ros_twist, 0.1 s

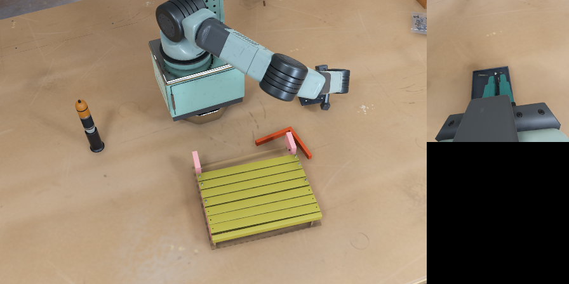R 56 404 29, -76 10 -64, 13 99 0, 12. Camera 1105 -281 1219, -60 17 -78, 33 94 -5

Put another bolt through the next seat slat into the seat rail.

twist: {linear: {x: 0.000, y: 0.000, z: -0.016}, angular: {x: 0.00, y: 0.00, z: 0.00}}
gripper: {position: 0.012}
